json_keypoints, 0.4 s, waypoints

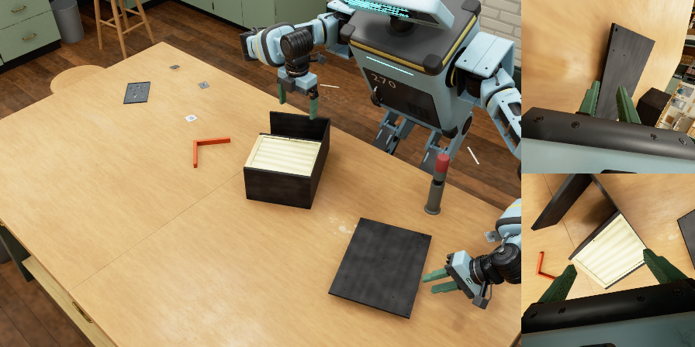R 475 -111 278, 0 0 -100, 0 100 0, 110. L 610 460 65, 31 -68 -67, 19 -65 74, 29. Base. Camera 1458 784 1210, -50 -55 -67, -70 71 -6
{"right": {"points": [474.7, -111.0, 397.5, 475.1, -175.9, 277.5, 475.2, -45.9, 277.6]}, "left": {"points": [572.9, 541.5, 145.8, 614.1, 444.4, 83.6, 605.0, 476.2, 47.4]}, "base": [0.0, 0.0, 0.000]}

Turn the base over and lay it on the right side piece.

{"right": {"points": [474.7, -111.1, 397.6, 475.0, -176.0, 277.5, 475.1, -46.0, 277.6]}, "left": {"points": [591.8, 506.3, 108.8, 633.5, 409.7, 46.1, 624.3, 441.6, 10.0]}, "base": [0.0, -0.2, 0.000]}
